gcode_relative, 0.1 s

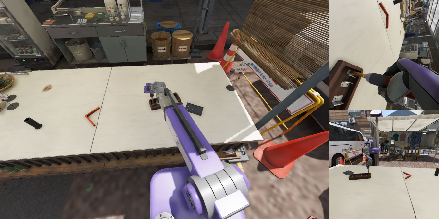R 739 203 921, 59 -26 -76, 26 96 -13, 10, tips 15 34 121, 21 62 123, 4 57 121, -12 55 120, -28 57 107. Base. Head -5 54. Camera 29 165 1653, 58 -5 -81, -9 -100 0

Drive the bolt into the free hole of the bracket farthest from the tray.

G91 G1 X-0.1 Y0.0 Z-0.4 A0.0 B0.0 C0.0 S0.2
